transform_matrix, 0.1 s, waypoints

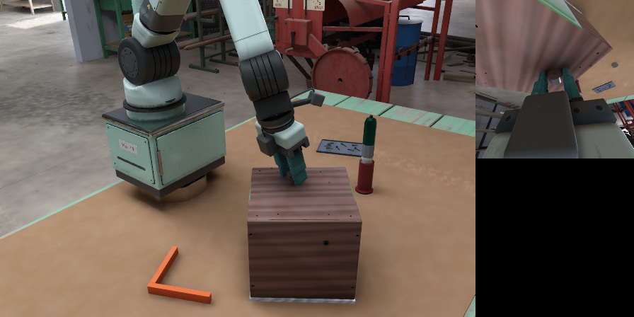R 444 -47 208, 8 30 -95, -97 26 0, 33. Camera 890 -694 634, -61 66 -45, 75 66 -4
matrix: -0.246 -0.966 0.079 0.444 -0.919 0.259 0.296 -0.047 -0.306 0.000 -0.952 0.208; gripper: 0.033

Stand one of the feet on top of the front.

matrix: -0.257 -0.966 -0.003 0.446 -0.966 0.257 -0.020 -0.041 0.020 -0.002 -1.000 0.210
